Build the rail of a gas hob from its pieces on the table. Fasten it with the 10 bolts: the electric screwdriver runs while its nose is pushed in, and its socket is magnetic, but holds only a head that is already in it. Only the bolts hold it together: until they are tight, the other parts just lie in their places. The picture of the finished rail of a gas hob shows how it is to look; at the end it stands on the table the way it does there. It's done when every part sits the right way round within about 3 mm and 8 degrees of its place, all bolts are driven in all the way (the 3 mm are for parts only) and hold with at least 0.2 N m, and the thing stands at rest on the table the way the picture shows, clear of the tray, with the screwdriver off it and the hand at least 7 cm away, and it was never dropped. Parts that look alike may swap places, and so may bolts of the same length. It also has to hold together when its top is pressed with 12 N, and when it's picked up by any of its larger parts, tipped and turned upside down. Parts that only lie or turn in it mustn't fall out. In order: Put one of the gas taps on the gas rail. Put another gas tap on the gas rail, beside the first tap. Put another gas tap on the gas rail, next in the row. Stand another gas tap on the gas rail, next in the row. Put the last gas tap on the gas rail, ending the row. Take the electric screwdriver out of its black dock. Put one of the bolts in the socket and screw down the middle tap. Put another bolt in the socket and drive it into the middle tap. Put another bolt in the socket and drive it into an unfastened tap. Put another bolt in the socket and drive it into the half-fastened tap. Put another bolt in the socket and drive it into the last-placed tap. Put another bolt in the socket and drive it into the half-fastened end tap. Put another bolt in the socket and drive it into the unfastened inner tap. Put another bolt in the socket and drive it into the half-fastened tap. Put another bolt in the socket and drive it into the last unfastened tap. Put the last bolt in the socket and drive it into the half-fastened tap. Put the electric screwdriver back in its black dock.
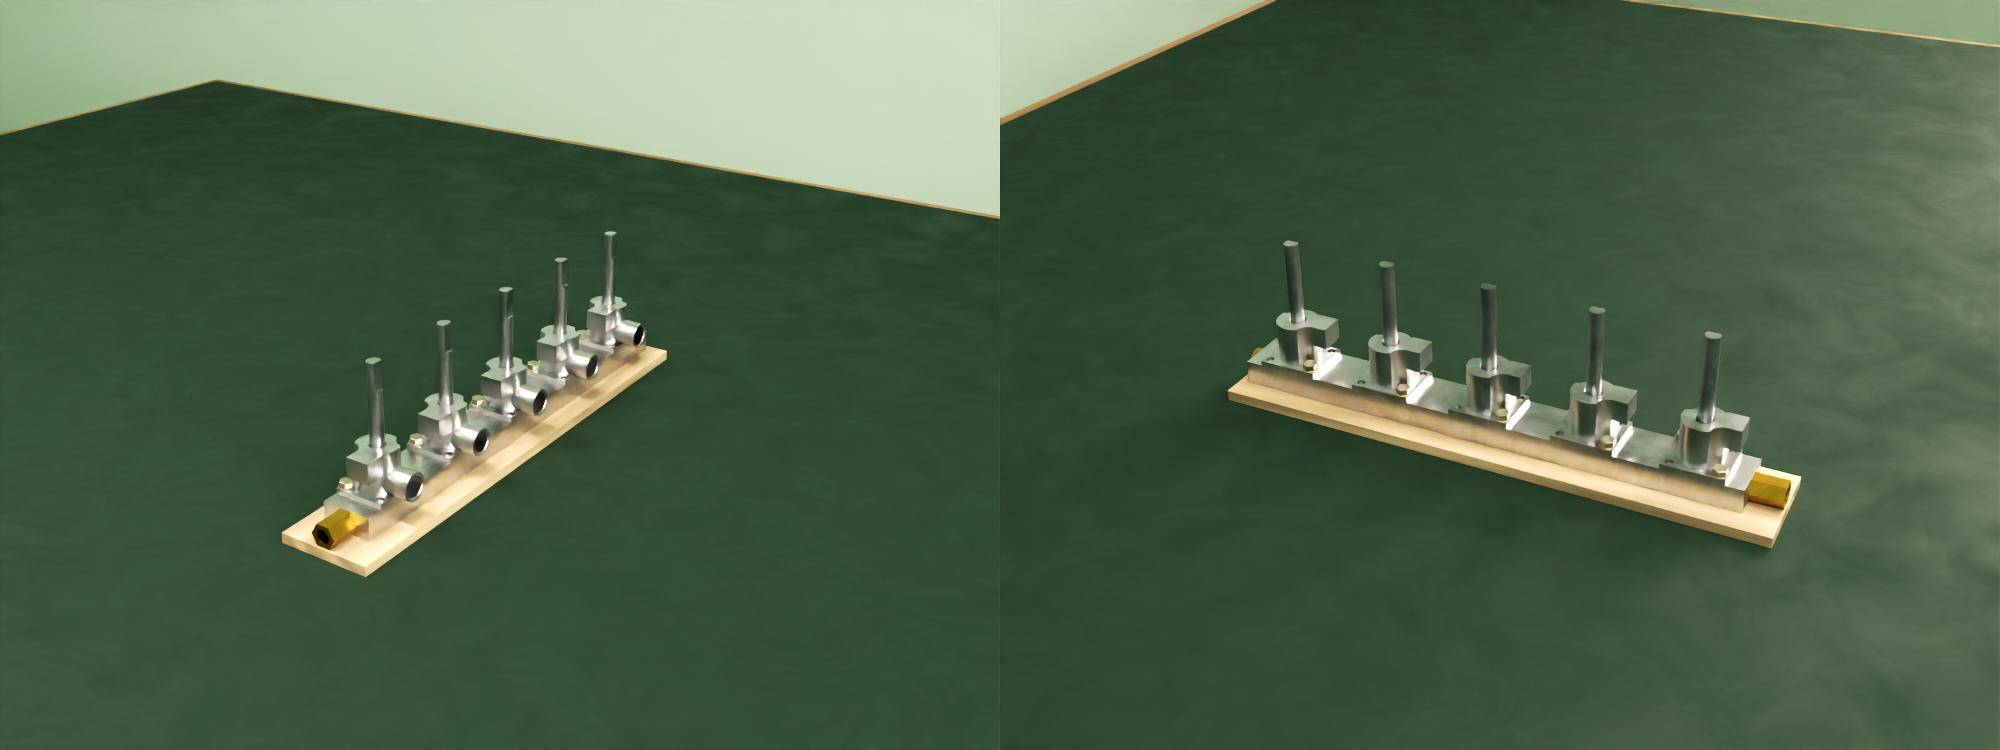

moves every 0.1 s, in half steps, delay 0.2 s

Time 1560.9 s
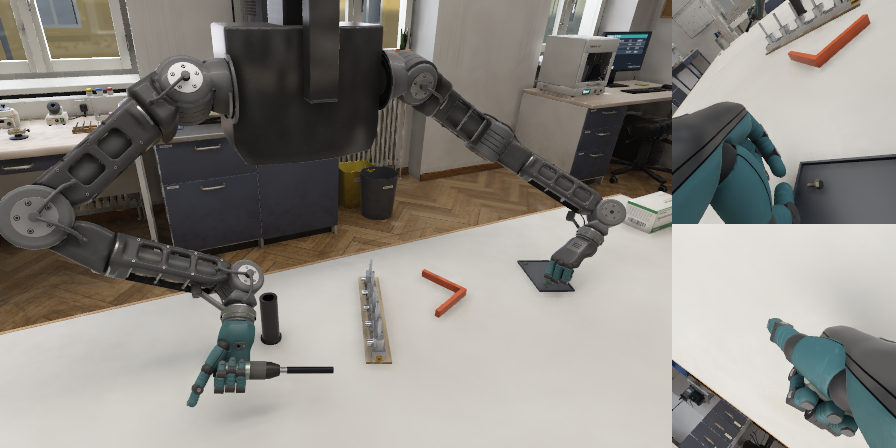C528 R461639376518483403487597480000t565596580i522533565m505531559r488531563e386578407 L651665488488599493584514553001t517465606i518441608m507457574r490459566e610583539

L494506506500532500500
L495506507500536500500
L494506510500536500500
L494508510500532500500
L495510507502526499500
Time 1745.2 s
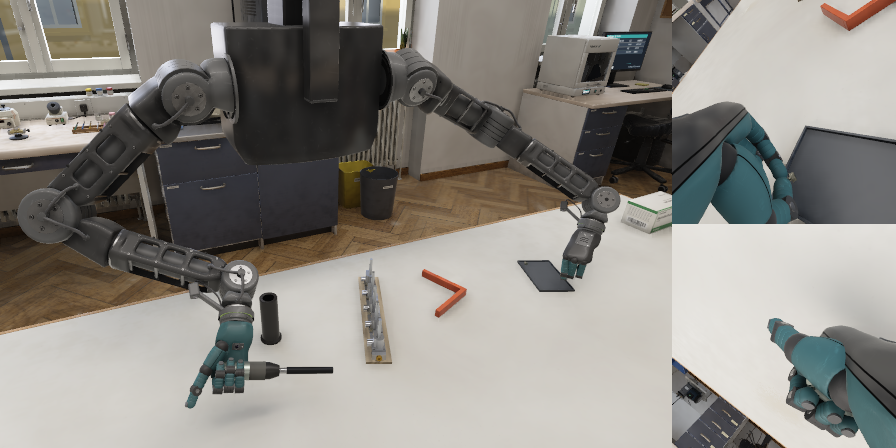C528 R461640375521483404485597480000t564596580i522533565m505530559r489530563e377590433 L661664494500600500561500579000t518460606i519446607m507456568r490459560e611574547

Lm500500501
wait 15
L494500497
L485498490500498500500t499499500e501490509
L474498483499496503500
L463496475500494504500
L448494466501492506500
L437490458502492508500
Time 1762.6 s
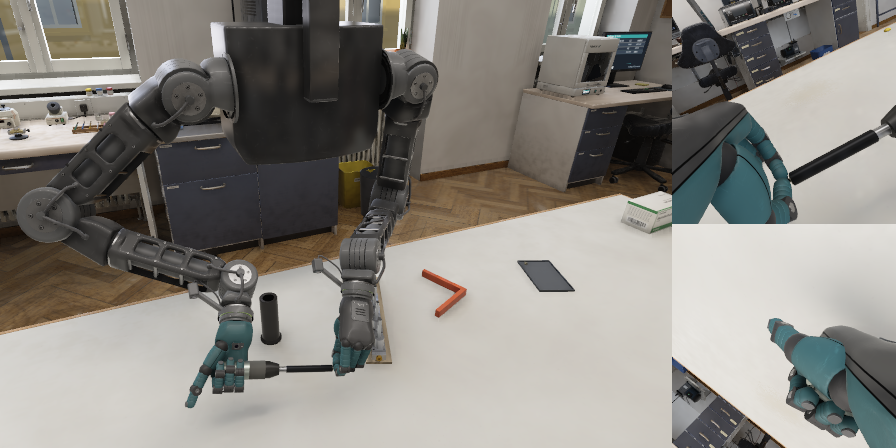C528 R461639375521483404486597479000t564596580i522533565m505530559r489530562e376589433 L507651399474594478481518597000t517460606i519446608m507455564r490458558e542619520

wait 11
Lt501498499i501503498m500500501
Lr500500501
L503500501i500502499m500501503e511502498
L507500500t500499500r500501502e521502497
L517502502m500501503r500501502e535502496
R501500497 L524504502i500501499r500501502e548500495
L525502504t500498499m500500502r500500502e551498496
L521502504m500500502r500500502e543498498
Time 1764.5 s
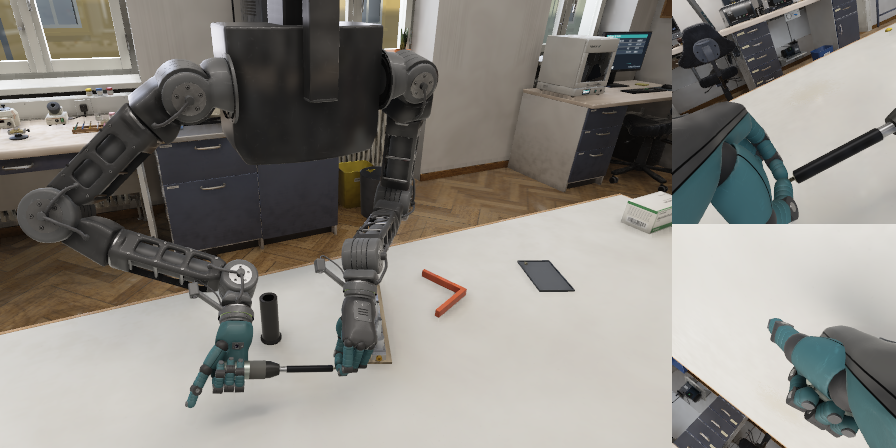C528 R461639375521483404485597479000t564596580i522533565m505530559r489530562e377589433 L509652399474594478481518597000t518460607i519447608m507457568r490459560e549619519

L511502503
L495498499i500501500e491500501
Lm500500501r500500501
hold
hold
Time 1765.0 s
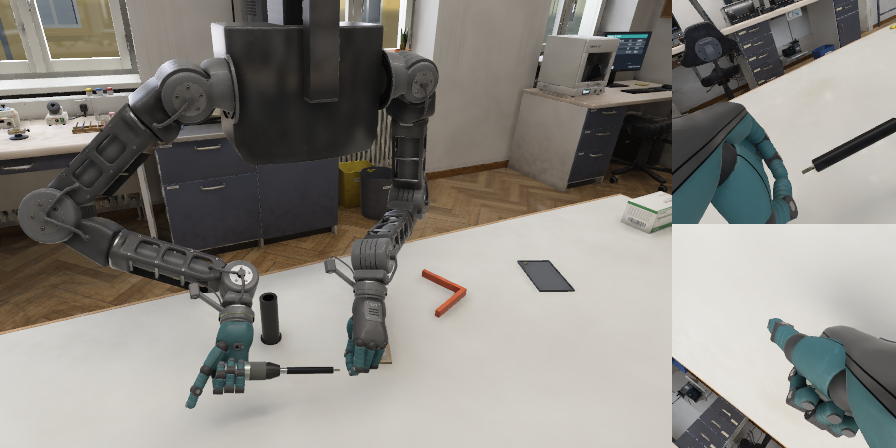C528 R461639375521483404485597479000t564596580i522533565m505530559r489530562e377589433 L512652400474594478481518597000t518459606i519447608m507457570r490459562e553619519

hold
hold
hold
hold
hold
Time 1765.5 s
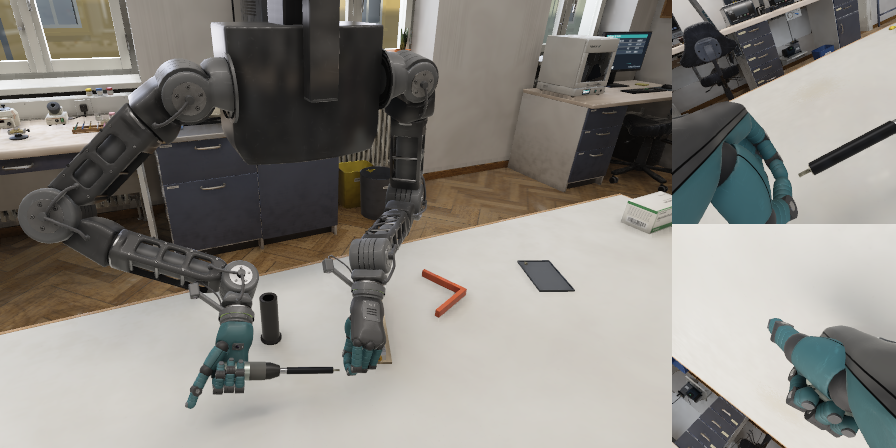C528 R461640375521483404485597479000t564596580i522533565m505530559r489530562e377589433 L512652400474594478481518597000t518459606i519447608m507457570r490459563e553619519

hold
hold
hold
hold
hold
hold
hold
Lm500500501
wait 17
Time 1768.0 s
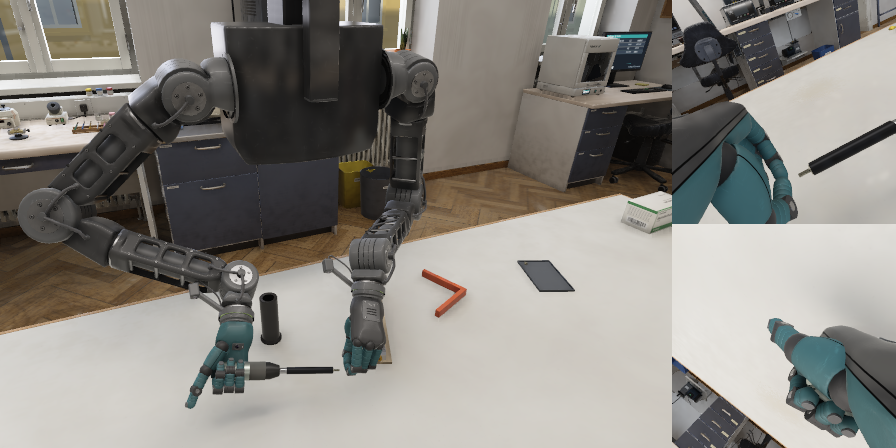C528 R461640375521483404485597479000t564596580i522533565m505530559r489530562e377589433 L512652400474594478481518597000t518459606i519447608m507457571r490459563e553619519

hold
hold
hold
hold
hold
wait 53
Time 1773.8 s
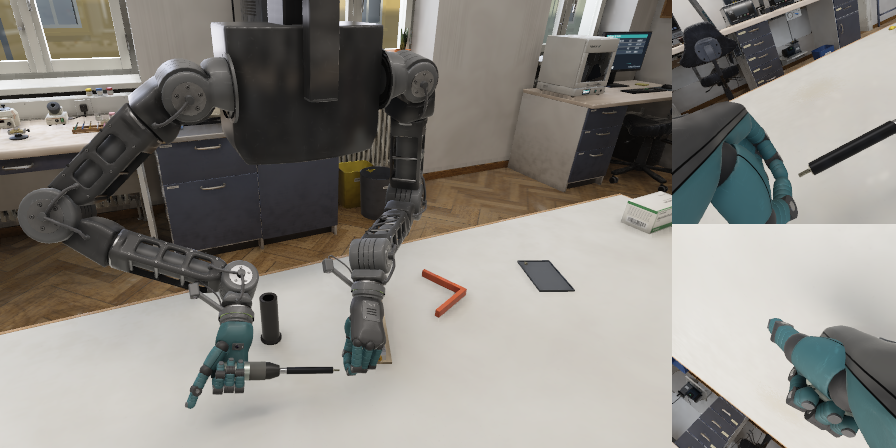C528 R461640375521483404485597479000t564596580i522533565m505530559r489530562e377589433 L512652400474594478481518597000t518459606i519447608m507457571r490459563e553619519

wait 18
R503500501505500497500 L506500503502504499500t500501500i500499500r500500501
R507504505511502491500 L516498507503512498500t500503500i500497500m499500502r500501502
R515508510519506485500 L532494512508522498500t500505500i500495500r500501503
R522514515528508477500 L547490517512534497500i499496500m500500502
R527518519535510473500 L557488523514544496500m500499502
R529520522539510471500 L559486526516548495500
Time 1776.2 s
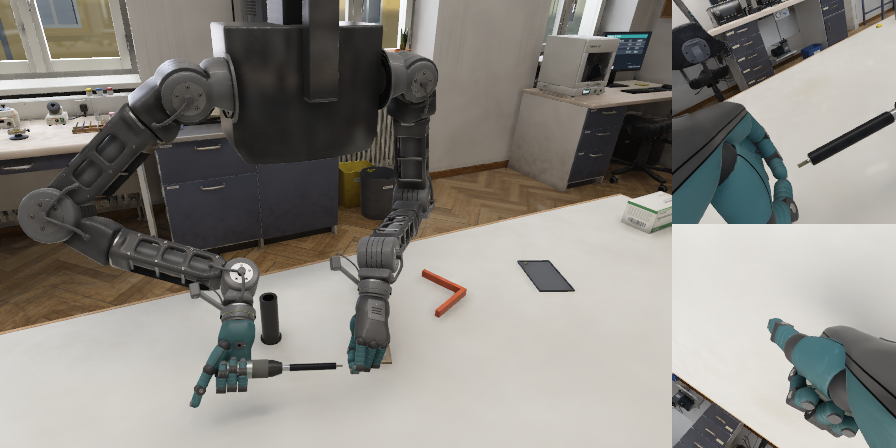C528 R463641377517491402492599489000t564596580i522533565m505530559r489530562e377590434 L516651402473595485493514599000t518463606i519443608m506457573r490460565e566617516

R533520529540512470500 L558482529518550494500
R534522531540514470500 L558478529518550494500
R536520535539514471500 L561478529519550496500
R535516537540514473500 L561480529519550496500
R536516539540514473500 L559484526519550496500
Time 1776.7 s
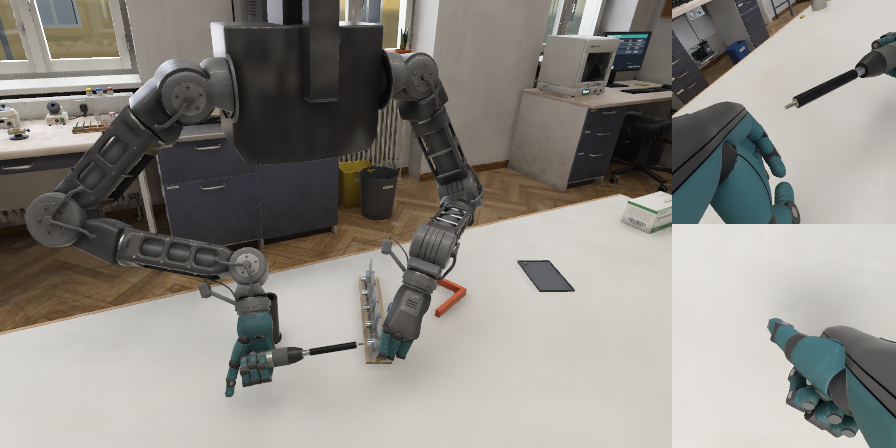C528 R472649385507525403523594525000t564596580i522533565m505530559r489530562e380594435 L534646411478597513541497591001t518464606i518441608m506456574r490460566e593605508

R538516538540516473500 L556486525518550494500
R537512541541516474500 L559484526518550494500
R540508546541516474500 L563482528519550496500
R540504549541518474500 L560482528517548497500
R538500550542518476500 L553484527516546495500
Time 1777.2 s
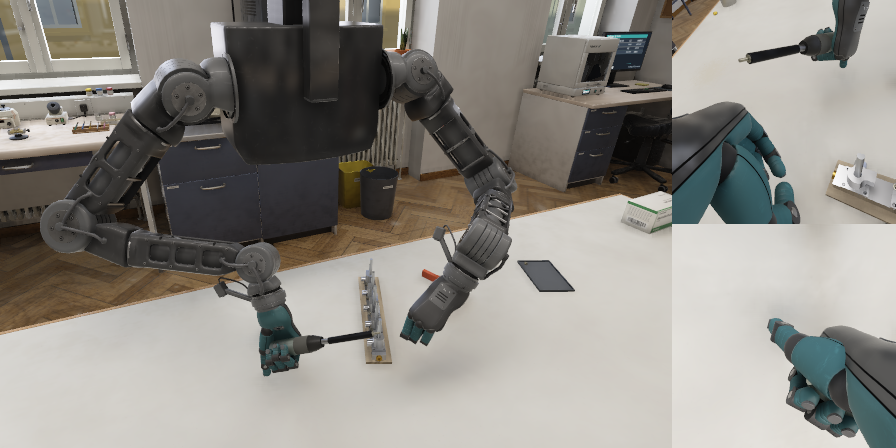C528 R481654396503553416547574549000t564596580i522533565m505530559r489530562e384598437 L548642419492594533574483566001t518464606i518441608m506456574r490460566e603596500

R539494551541518479500 L541490523513536495500
R543490551541518479500 L525492516510524497500
R546488552542520480500 L514496508506512499500
R546484552543520482500e529526522
R546480552543518482500 L500500500
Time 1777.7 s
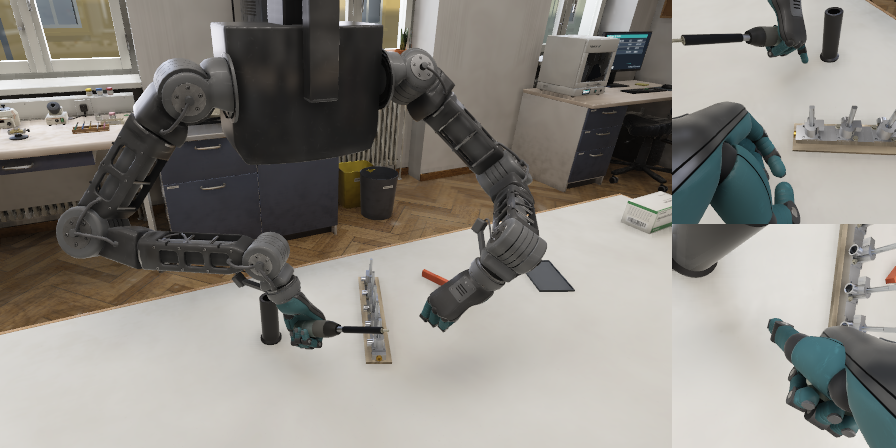C528 R493654412504582444570538560000t564596580i522533565m505530559r489530562e389603441 L560639425507589544590475536001t518464606i518441608m506456574r490460566e606592495

R543476551543518482500
R543472547544520484500
R543468542545520486500
R541464543543518487500
R539460544544518488500
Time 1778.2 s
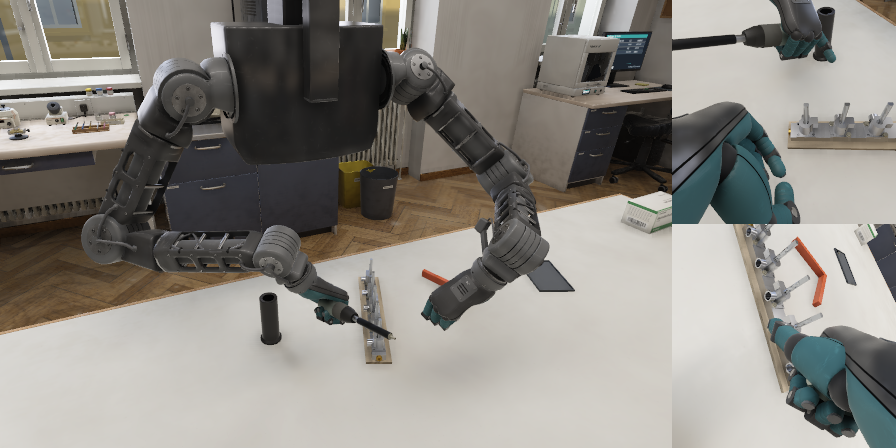C528 R504649425510597476583506555000t564596580i522533565m505530559r489530562e397609446 L560639425508589544590475536001t518464606i518441608m506456574r490460566e606592495

R538456542545518490500e534520531
R538454538543518491500
R540454537543518491500
R540454533544518493500
R538450529545518495500
